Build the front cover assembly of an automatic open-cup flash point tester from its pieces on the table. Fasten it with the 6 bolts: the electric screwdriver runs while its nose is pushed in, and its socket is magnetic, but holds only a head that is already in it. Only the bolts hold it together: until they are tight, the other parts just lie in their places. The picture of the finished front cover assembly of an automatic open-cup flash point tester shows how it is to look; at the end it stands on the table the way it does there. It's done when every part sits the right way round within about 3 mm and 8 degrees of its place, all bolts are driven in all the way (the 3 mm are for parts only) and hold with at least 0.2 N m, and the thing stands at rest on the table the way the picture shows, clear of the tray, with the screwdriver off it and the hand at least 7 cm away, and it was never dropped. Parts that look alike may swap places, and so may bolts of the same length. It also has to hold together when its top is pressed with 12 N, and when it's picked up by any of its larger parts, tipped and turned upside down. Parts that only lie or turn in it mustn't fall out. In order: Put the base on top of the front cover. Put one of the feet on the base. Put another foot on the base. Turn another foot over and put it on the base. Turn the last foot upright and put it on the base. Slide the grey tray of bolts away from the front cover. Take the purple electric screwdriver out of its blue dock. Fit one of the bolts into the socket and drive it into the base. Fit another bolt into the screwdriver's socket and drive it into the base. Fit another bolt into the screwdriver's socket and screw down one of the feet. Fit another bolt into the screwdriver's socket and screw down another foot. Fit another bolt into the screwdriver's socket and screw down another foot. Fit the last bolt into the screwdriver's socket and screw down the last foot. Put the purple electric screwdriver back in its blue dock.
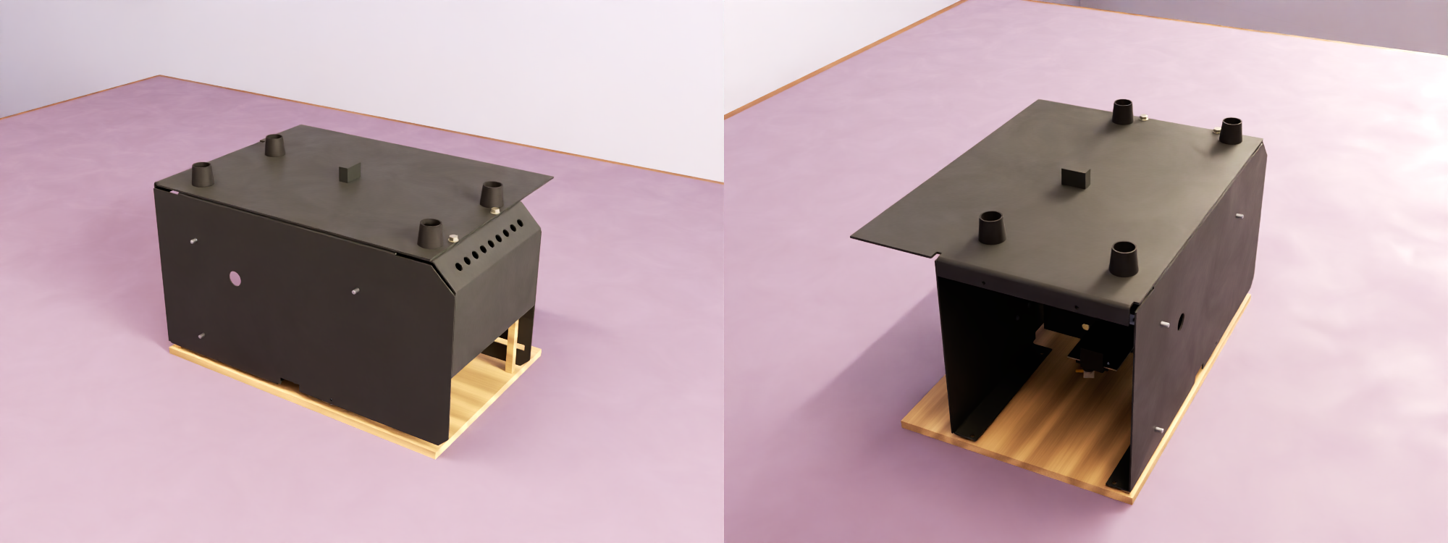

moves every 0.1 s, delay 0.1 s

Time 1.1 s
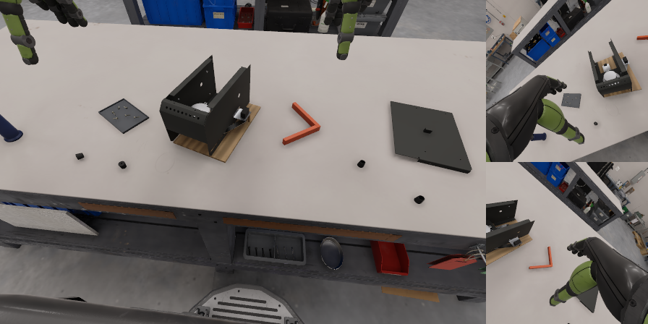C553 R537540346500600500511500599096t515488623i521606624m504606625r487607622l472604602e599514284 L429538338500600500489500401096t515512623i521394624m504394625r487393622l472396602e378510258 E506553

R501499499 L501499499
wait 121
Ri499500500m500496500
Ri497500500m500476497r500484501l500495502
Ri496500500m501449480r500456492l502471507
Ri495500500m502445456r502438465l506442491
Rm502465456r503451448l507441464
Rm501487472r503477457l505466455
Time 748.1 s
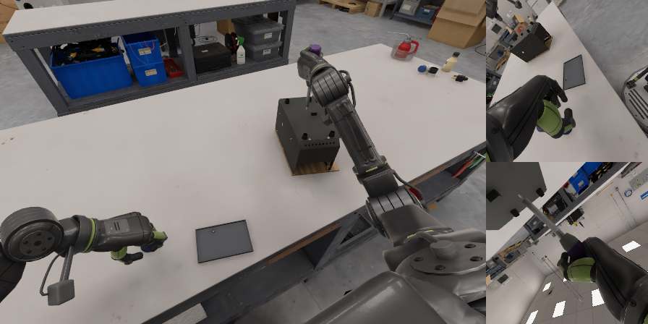C546 R561566424563493578426525562000t535564603i520539566m505537567r491532564l477535563e577598314 L444627302503600502415504447006t518468607i518438608m506457574r490460566l479461560e383596228 E474546

R527497541492503506500l501506482
R526497541492503506500l500505481
R518498539494502505500l501505482
R506500536496501503500l500505481
R499505524498500502500r498510488l501506482
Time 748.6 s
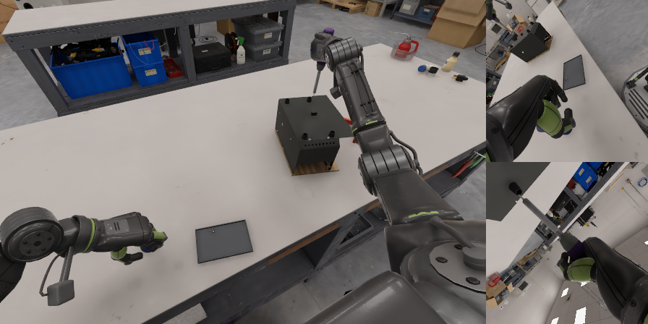C546 R573567447567509574427526563000t535564603i520539566m505537567r491532564l477535563e568581327 L444627302503600502415504447006t518468607i518438608m506457574r490460566l479461560e383596227 E474546

R497510509l500505481
R498508501l501506482
R499502499l500505481
Rl501506482
R498498498l501505481
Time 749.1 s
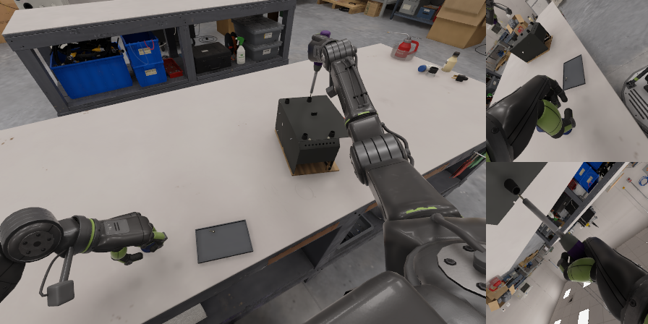C546 R572571450566509574426526563000t535564603i520539566m505537567r491532564l477535563e566580328 L444627301503600502415504447006t518468607i518438608m506457574r490460566l479461560e383596227 E474546

R498498498499500500500l501506482
Rl500505481
Rl501505482
Rl501505481
R500497498500500501500l501506482
Rl500505481
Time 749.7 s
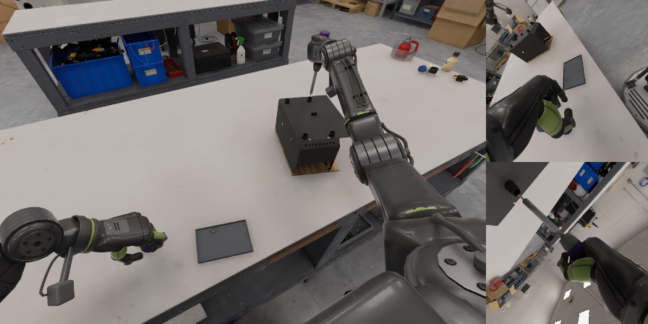C546 R572571450566510574426526563000t535564603i520539566m505537567r491532564l477535563e566580329 L444627301503600502415504447006t518468607i518438608m506457574r490460566l479461560e383596227 E474546

Rl501505482
Rl501505481
Rl501506482
Rl500505481
Rl501505482
Rl501505481
Rl501506482
Rl500505481
Ri501508491l501505482
Rl500505481
Rl501506482
Rl500505481
Rl501506482
Rl501505481
Rm500509491r499511489l501506482
Rl500505481
Rl501505482
Rl500505481
Rl501506482
Rl500505481
Rl501506482
Ri500508491l500505481
Rl501506482
Rr498510488l500505481
Rm499509490l501506482
hold
Rl501505481
hold
Rl501504482
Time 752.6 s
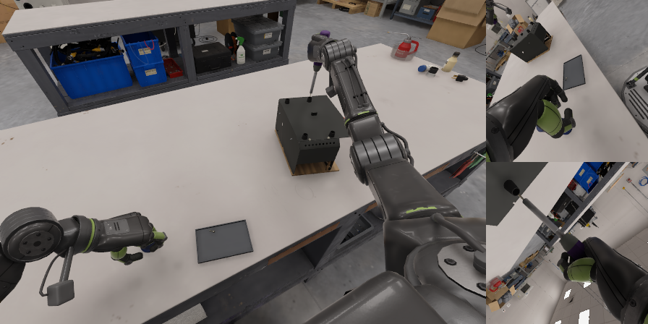C546 R572571450566510574426526563000t535564603i520539566m505537567r491532564l477535563e566580328 L444627301503600502415504447006t518468607i518438608m506457574r490460566l479461560e383596227 E474546

hold
hold
Ri501508491
hold
hold
hold
hold
Rr499511488
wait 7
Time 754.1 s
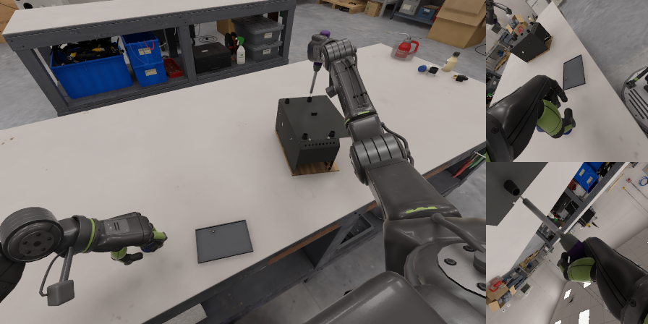C546 R572571450566510574426526563000t535564603i520539566m505537567r491532564l477535563e566580328 L444627301503600502415504447006t518468607i518438608m506457574r490460566l479461560e383596227 E474546

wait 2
R499498498m500509490
R499500497
R500502497
R500503498
R500503498
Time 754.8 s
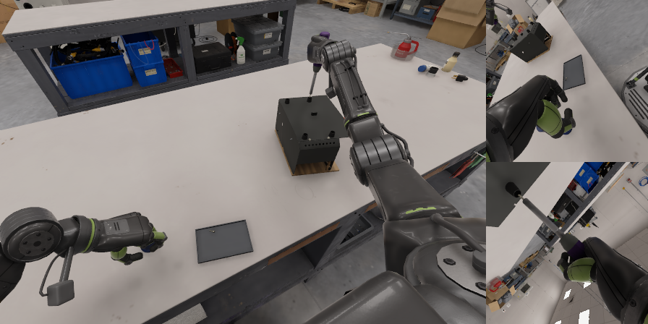C546 R572572449566510574426526563000t535564603i520539566m506537567r491532564l477535563e566581328 L444627301503600502415504447006t518468607i518438608m506457574r490460566l479461560e383596227 E474546

R500503498
R500501498
R500500498
hold
R499499498
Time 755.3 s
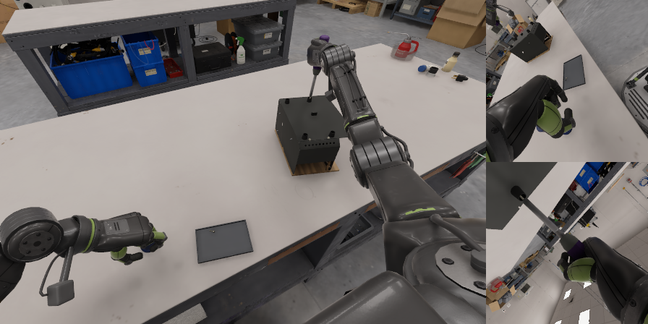C546 R572574449566510574426526563000t535564603i520539566m506537567r491532564l477535563e567582328 L444627301503600502415504447006t518468607i518438608m506457574r490460566l479461560e383596227 E474546

R499499498
R499498498
hold
hold
Rr498510488
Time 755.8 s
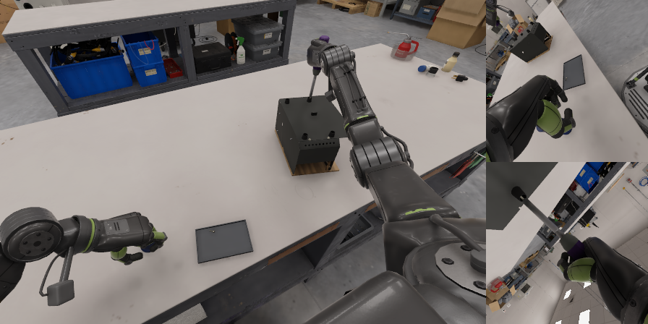C546 R572574449566510574426526563000t535564603i520539566m506537567r491532564l477535563e567582328 L444627302503600502415504447006t518468607i518438608m506457574r490460566l479461560e383596227 E474546

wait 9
R499497498
hold
hold
R499498498
Rm499509491
hold
hold
R500499498
hold
hold
R500498499
R500499499
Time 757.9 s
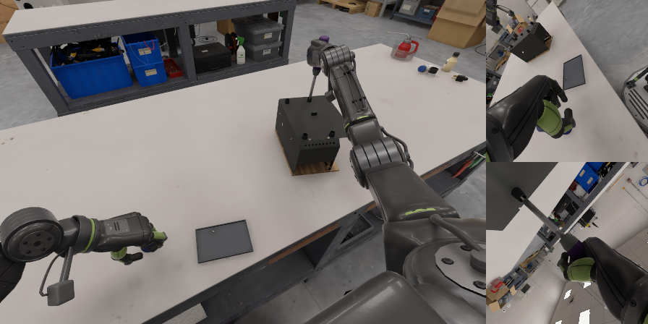C546 R573574449566510574426525563000t535564603i520539566m505537567r491532564l477535563e567582328 L444627302503600502415504447006t518468607i518438608m506457574r490460566l479461560e383596228 E474546

Rm500509490
R499498498
Rr499511488
R498498498
R499498498
R500497498
hold
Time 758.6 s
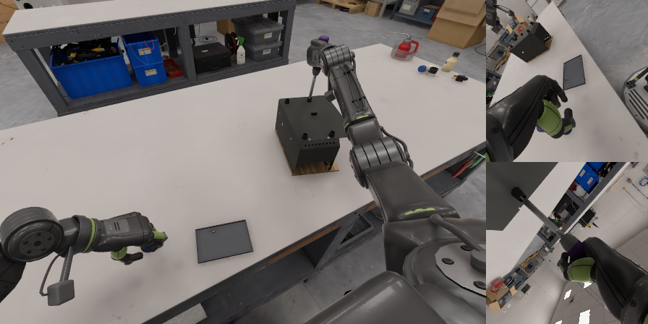C546 R572574449566510574426526563000t535564603i520539566m505537567r491532564l477535563e566582328 L444627302503600502415504447006t518468607i518438608m506457574r490460566l479461560e383596228 E474546

R500498497
R500498498
R500497499
R499497499
R499498499
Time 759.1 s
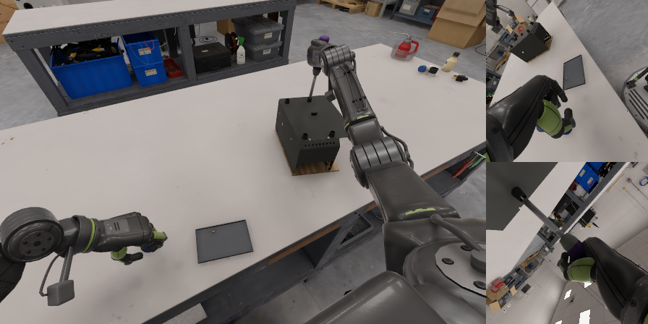C546 R572574449566510574426526563000t535564603i520539566m505537567r491532564l477535563e567582328 L444627302503600502415504447006t518468607i518438608m506457574r490460566l479461560e383596227 E474546

hold
R499498497
R498498497
R499498498
R500498498
R501497498
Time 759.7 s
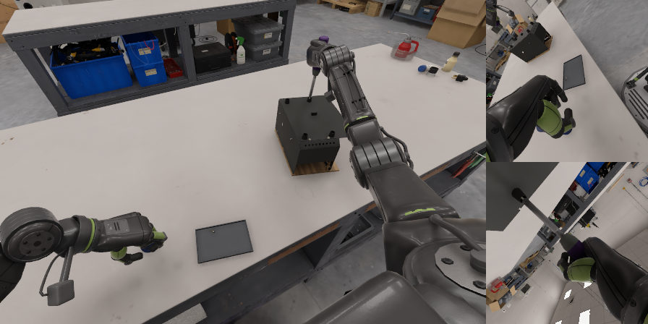C546 R572575449566510574426526563000t535564603i520539566m505537567r491532564l477535563e567582327 L444627301503600502415504447006t518468607i518438608m506457574r490460566l479461560e383596227 E474546

R501497498
R500499499
hold
R499499498i501508492
hold
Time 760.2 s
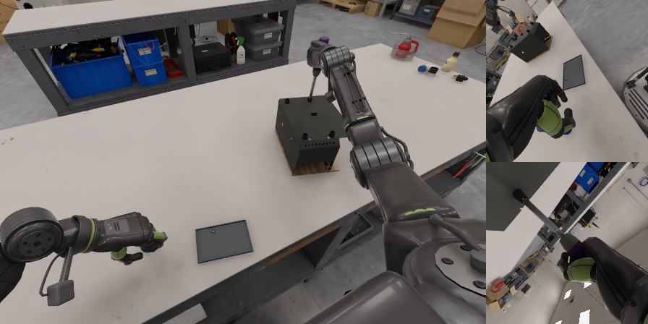C546 R573575449566510574426526563000t535564603i520539566m505537567r491532564l477535563e567582328 L444627301503600502415504447006t518468607i518438608m506457574r490460566l479461560e383596227 E474546

R499499498
hold
hold
hold
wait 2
Re518485500
